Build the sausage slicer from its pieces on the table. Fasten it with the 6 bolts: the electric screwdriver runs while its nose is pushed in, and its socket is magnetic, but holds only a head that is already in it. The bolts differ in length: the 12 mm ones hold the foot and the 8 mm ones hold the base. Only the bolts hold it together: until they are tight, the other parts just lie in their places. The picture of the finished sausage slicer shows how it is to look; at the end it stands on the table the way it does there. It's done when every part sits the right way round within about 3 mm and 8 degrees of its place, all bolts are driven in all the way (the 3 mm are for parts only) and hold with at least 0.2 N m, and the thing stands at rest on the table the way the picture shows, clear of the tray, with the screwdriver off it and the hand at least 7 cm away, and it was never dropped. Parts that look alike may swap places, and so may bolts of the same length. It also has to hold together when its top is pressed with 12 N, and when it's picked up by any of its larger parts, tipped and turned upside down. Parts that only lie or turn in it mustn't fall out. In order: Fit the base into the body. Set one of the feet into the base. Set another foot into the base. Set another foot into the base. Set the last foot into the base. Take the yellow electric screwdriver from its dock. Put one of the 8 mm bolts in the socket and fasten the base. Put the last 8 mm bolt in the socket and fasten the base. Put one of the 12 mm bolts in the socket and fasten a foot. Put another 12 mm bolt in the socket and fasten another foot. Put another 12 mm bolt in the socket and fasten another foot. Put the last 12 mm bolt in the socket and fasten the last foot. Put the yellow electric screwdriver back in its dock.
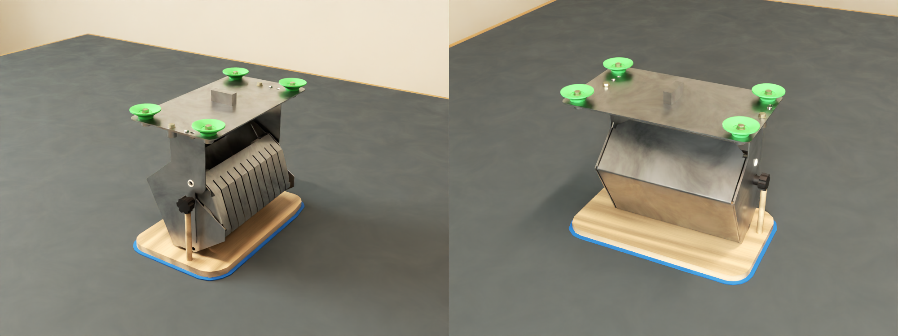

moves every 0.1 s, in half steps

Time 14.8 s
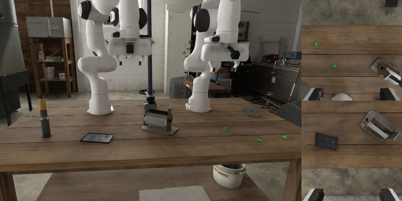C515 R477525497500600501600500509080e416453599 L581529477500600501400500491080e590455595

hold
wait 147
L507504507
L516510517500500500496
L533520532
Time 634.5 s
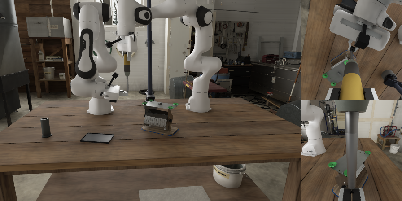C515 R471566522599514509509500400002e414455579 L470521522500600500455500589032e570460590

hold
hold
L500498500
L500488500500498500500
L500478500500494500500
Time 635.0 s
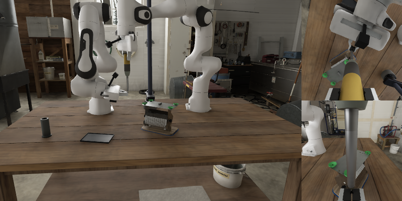C515 R471566522599514509509500400002e414455579 L470520522500600500454500589032e569460590

L500474498500476500500
R502500500 L500478498500458500500
R504500501501500494500 L500484500500446500500
R504500501502500488500 L500486500500444500500
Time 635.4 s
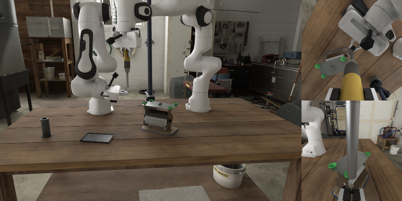C515 R471566522599511509509500400002e414456578 L470516521500600500427500569032e569460590

R502500500502500486500 L500490500500456500500
R500500500500500486500 L500492500500474500500
R500500500500500486500 L500496502500488500500
R500500500502500486500
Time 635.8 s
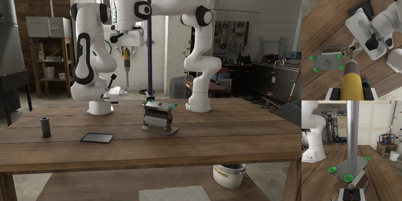C515 R472566522600503509509499400002e413458572 L470515522500600500416500555032e569460591

L500498500
hold
hold
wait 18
L502500500
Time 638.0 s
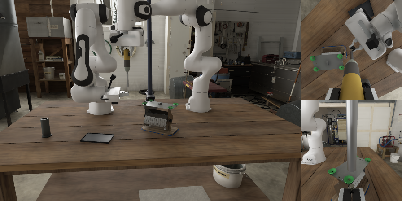C515 R472565522600499509509500400002e412459570 L470515522500600500416500555032e569460591

L502508502
L502516502500498500500
L502522502
L502522500
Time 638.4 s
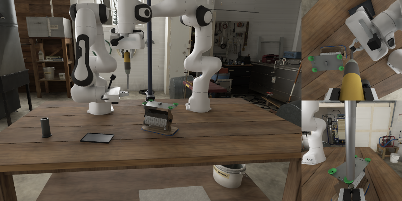C515 R472565522600499509509500400002e412459570 L471518522500600500416500554032e569460591

L500516500
L500510498
L500506500
L500504500
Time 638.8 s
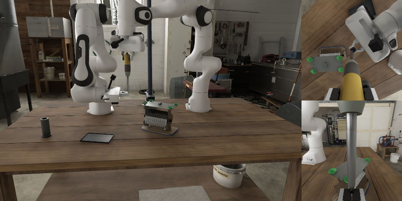C515 R472566522600499509509500400002e412459570 L471521522500600500416500554032e569460591

L498502500
hold
L498502500
L498502502
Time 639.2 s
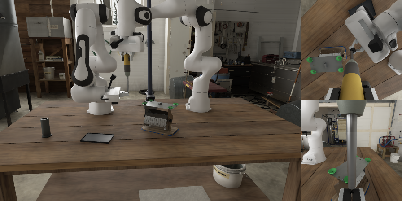C515 R472566522600499509509500400002e412459570 L470521522500600500416500554032e569460591

hold
L498500502500502500500
R500500500499500508500 L498500500502510500500
R498500498497500518500 L500500500502518500500
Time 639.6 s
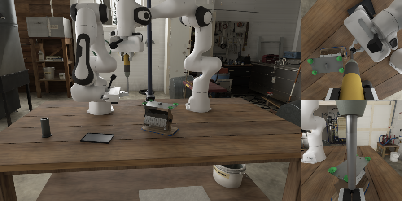C515 R471566522600503509509500400002e412458571 L470521522501600500419501558032e569460590

R498498498496500522500 L500498500502532502500
R498500498499500520500 L500498502500546502500
R498500500 L500498502502550500500
R500500500 L500496500502550500500
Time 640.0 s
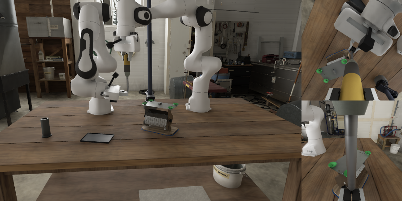C515 R471566522599514509509500400001e414455579 L470521522501600500443501582032e569460590

L500498500502550500500
L500498502500550500500e505500493
L500498502500550500500
L500498500502548500500
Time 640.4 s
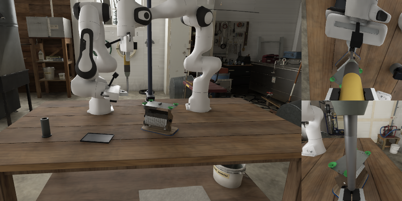C515 R471566521599514509509500400001e414456579 L470521522500600499478501597032e570460589

L500498500502548500500
L497498504502550500500
L500498502502550500500
L500498502502550500500
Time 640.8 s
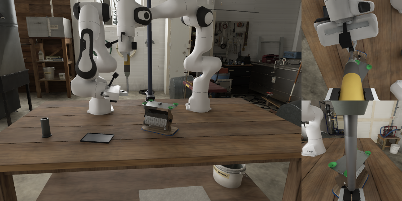C515 R471566522599514509509500400001e414456579 L470521522500600500515500599032e570461588

L500498502502552500500
L500498502502554500500
L500498500502554500500
L500498500502544500500
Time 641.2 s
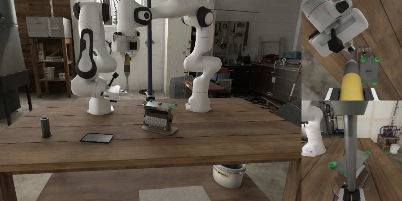C515 R471566521599514509509500400001e414456579 L470521522500600500549500587032e571461588

L500498502502508500500
L500500500502470500500
L500500500502454500500
L500500500502454500500
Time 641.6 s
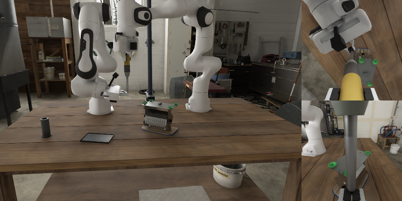C515 R471566521599514509509500400001e414456578 L470521522500600500535500594032e571461588

L502498500502454500500
L500498500502458500500
L500498500502476500500
hold
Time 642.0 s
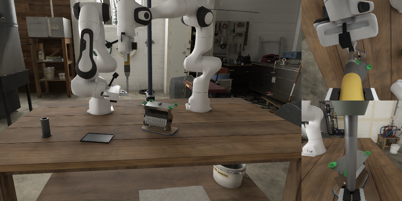C515 R471566521599514509509500400002e414456578 L470521522500600500512500599032e570461588

hold
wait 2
R500500500500500502514
R500500500500500502506
R500500500500500500500
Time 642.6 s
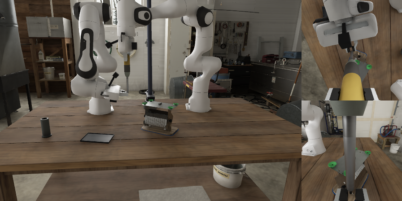C515 R471566521598515509509500400016e414455579 L470521522500600500512500599032e570461588

R500502500500500500494 L500498500
L500496502
R500500500 L502490502
L504484503
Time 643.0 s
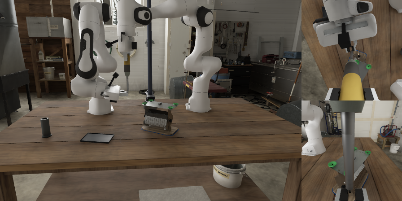C515 R471566521599515509509500400010e414455579 L470521522500600500512500599032e570460589

L508484501
L512490502
L510494502
hold
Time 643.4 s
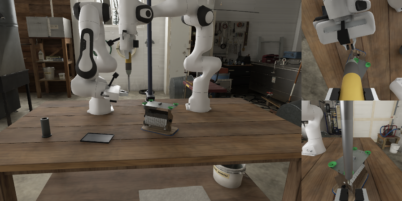C515 R471566521599515509509500400009e414455579 L472519522500600500512500599032e571460591

R500500500500500500503
R500500500500500500503
R500500500500500500495
hold
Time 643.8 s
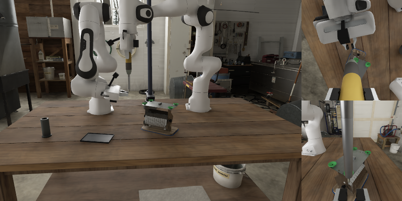C515 R471566521599515509509500400008e414455579 L472519522500600500512500599032e571460591

hold
hold
hold
hold
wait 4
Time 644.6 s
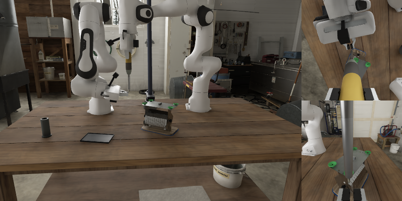C515 R471566521599515509509500400004e414455579 L472519522500600500512500599032e571460591

hold
hold
hold
hold
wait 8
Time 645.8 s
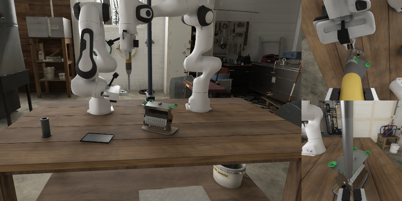C515 R471566521599515509509500400004e414455579 L472519522500600500512500599032e571460591

hold
hold
hold
hold
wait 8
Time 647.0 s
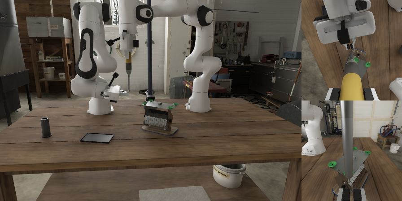C515 R471566521599515509509500400004e414455579 L472519522500600500512500599032e571460591

hold
hold
hold
hold
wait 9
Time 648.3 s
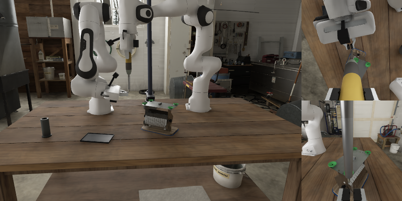C515 R471566521599515509509500400004e414455579 L472519522500600500512500599032e571460591

R490502498 L508496501
R478504498500500500504 L517492505
R462504496 L534496518
R448502494500500500511 L550508530
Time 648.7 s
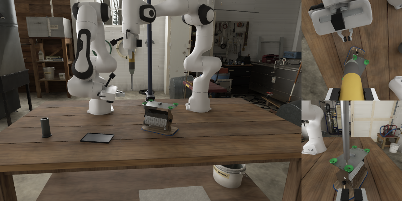C515 R467566521599515509509500400007e413456578 L476518524500600501512499599032e573458595

R431496491 L560518542
R421488489500500500511 L567526547
R420482491 L571528552
R426482492500500498504 L573528550
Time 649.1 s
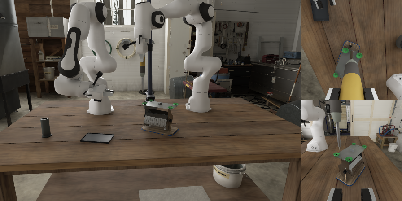C515 R451564519599515508508500400026e409456579 L490523534500600500512500599032e578454615

R442486495 L564530545
R460490496 L553532535
R480492499 L533530524
L512524512
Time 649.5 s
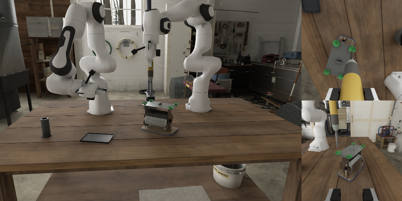C515 R441562519599514508508500400030e406456579 L501531542500600500512500599032e582454628

L501516504
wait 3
L500498500
hold
hold
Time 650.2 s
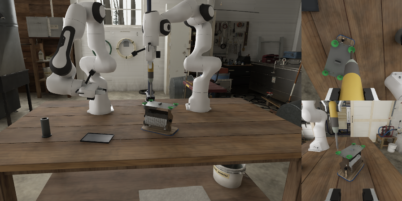C515 R442562518599514508509500400030e406456579 L501533542500600501512499599032e581454628

hold
hold
hold
hold
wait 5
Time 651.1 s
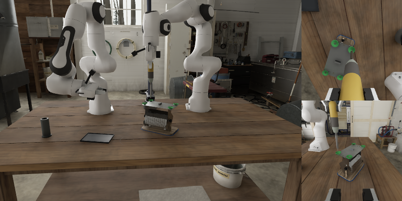C515 R442562518599514508509500400030e406456579 L501533542500600500512499599032e581454628

hold
hold
L500502500
L502512500
L502518500
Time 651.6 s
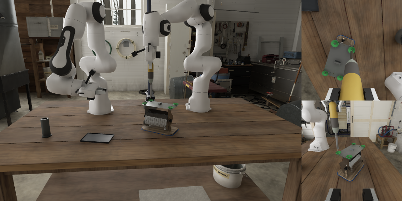C515 R442562518599514508509500400030e406456579 L501534542500600500512500599032e581454628

L502516500
L502510502
L502506502
L502504500
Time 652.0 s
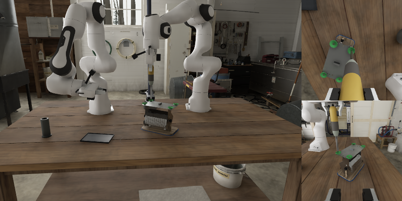C515 R442562518599514508509500400030e406456579 L502537542500600500512500599032e581454627

L502506500
L502508500
hold
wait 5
L502502500
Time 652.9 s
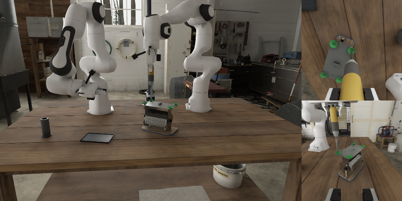C515 R442562518599514508509500400030e406456579 L502537542500600501512499599032e581454627

L504496501
L502494500
L500494500
L498496500
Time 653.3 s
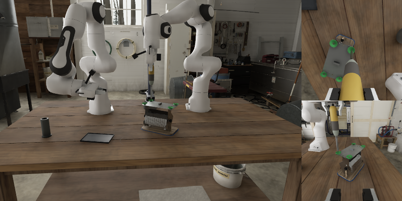C515 R442562518599514508509500400030e406456579 L502536542500600501512499599032e581454628

L498500498
L498504498
L500506498
L502504500
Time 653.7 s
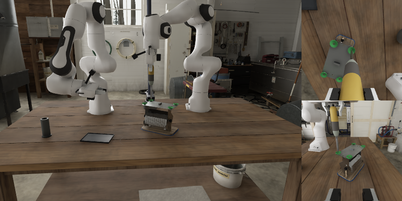C515 R442562518599514508509500400030e406456579 L502537542500600501512499599032e581454627

L502506500
hold
L502506500
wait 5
L502500502
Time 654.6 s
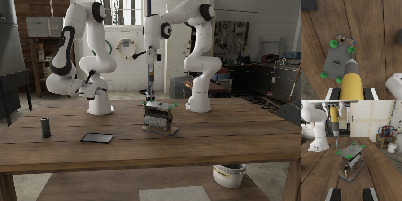C515 R442562518599514508509500400030e406456579 L502537542500600501512499599032e581454627

L502496502
L502496502
L498496500
L498498500
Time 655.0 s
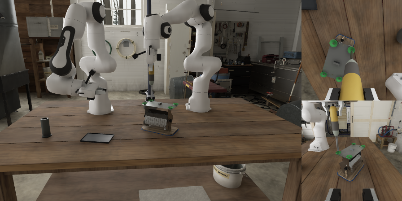C515 R442562518599514508509500400030e406456579 L502536542500600500512500599032e581454628

L498502500
L498504500
L500504500
L500506500
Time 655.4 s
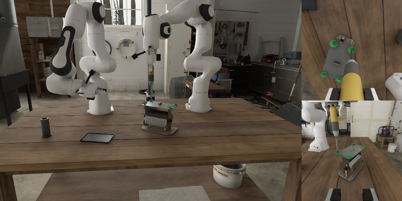C515 R442562518599514508509500400030e406456579 L502537542500600501512499599032e581454627

L502506500
L500506500
hold
hold
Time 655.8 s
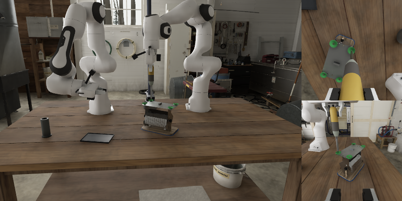C515 R442562518599514508509500400030e406456579 L502537542500600501512499599032e581454627

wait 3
L502504500
L502500502
L502496502
L500496500
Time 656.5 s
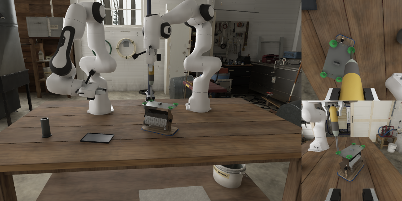C515 R442562518599514508509500400030e406456579 L502537542500600500512499599032e581454627

L498496498
L496498497
L498500500
L500504500
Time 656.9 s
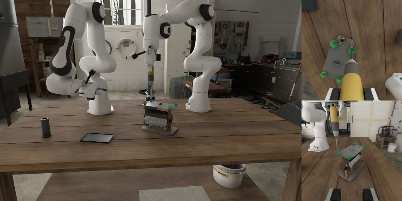C515 R442562518599514508509500400030e406456579 L502537542500600500512500599032e581454627

L502506500
L502504500
L502502500
hold
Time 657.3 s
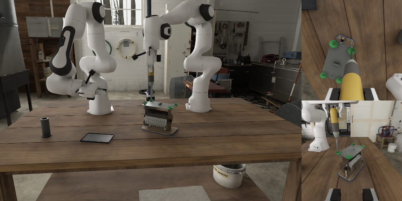C515 R442562518599514508509500400030e406456579 L502538542500600501512499599032e581454627

hold
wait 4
L500498502
hold
L502500502
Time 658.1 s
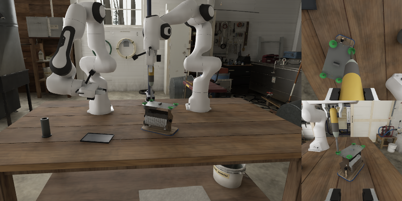C515 R442562518599514508509500400030e406456579 L502538542500600500512500599032e581454627

L502502502
L500502502
hold
hold
L500502500
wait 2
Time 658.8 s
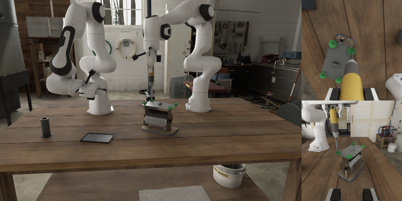C515 R442562518599514508509500400030e406456579 L502538543500600500512500599032e581454627

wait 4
L500504500
hold
L500504498
L499504494
L499504492
L501504494
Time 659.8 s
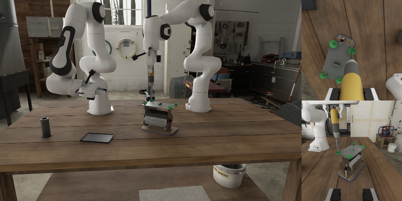C515 R442562518599514508509500400030e406456579 L502538542500600501512499599032e581454626

L504504501
L507504507
L506504511
L505502509
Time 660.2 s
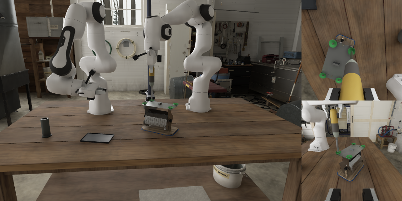C515 R442562518599514508509500400030e406456579 L503538543499600500512500599032e582454628

L501502504
L500504500
L498502498
L498500498
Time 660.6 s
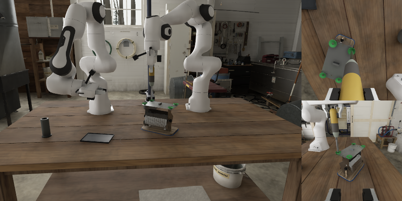C515 R442562518599514508509500400030e406456579 L503538543500600500512500599032e582454628

hold
L498502500
hold
hold
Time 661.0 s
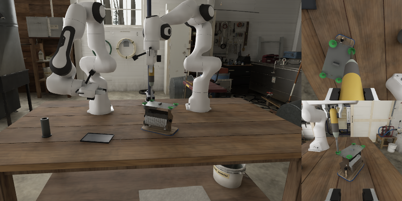C515 R442562518599514508509500400030e406456579 L502538542500600500512500599032e581454627

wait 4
L498502500
L496504497
L494504497
hold
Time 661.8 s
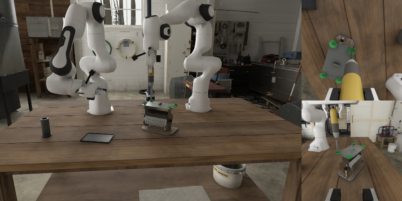C515 R442562518599514508509500400030e406456579 L502538542501600501512499599032e581454626

L502504500
L508502501
L512502504
hold
